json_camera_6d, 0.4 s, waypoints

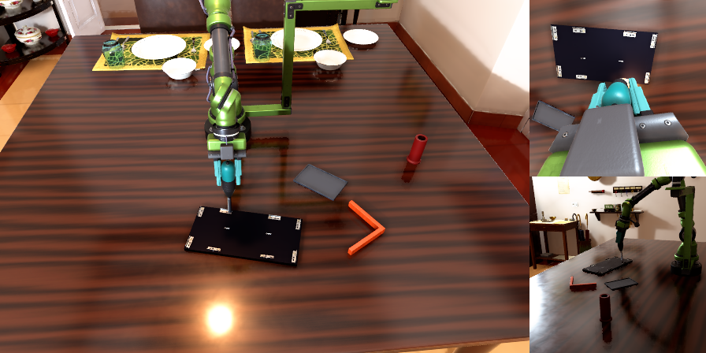R -96 7 994, 0 88 47, -100 4 -8, 40. Camera 865, 0 -71 -70
{"arm": {"position": [-0.096, 0.007, 0.994], "rotation": [0.092, 0.465, -0.881, -0.996, 0.042, -0.082], "gripper": 0.040}}

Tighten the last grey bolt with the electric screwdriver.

{"arm": {"position": [-0.101, -0.002, 1.000], "rotation": [0.082, 0.401, -0.912, -0.996, 0.059, -0.063], "gripper": 0.030}}
